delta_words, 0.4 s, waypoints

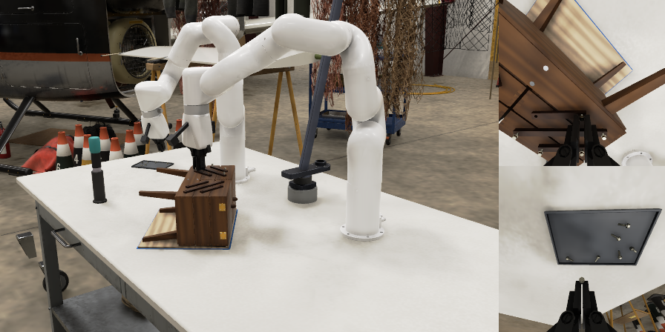R -378 555 2274, 16 95 27, -92 4 38, 2. L -161 453 1645, 0 100 0, -67 0 74, 6. Camera 635, 0 27 96, 100 2 0

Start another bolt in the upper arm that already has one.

R right 0 tipaway 0 close 2 L right 2 down 3 near 2 cw 15 close 6
